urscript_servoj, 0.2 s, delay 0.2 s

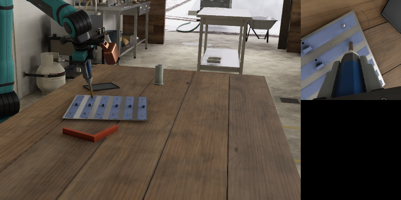R joints 44 3 106 21 84 -34, 523 -338 132, 10 40 -91, 23 88 41, 31. Base. Camera 712 -1942 502, 4 96 -29, 100 -3 3
servoj([0.7716, 0.0472, 1.8498, 0.3649, 1.4609, -0.5941])
rq_move(183)
set_base([0.000, 0.000, 0.0000])

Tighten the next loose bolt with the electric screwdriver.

servoj([0.7420, 0.0029, 1.8495, 0.2978, 1.4480, -0.5440])
rq_move(255)
set_base([0.000, 0.000, -0.0002])
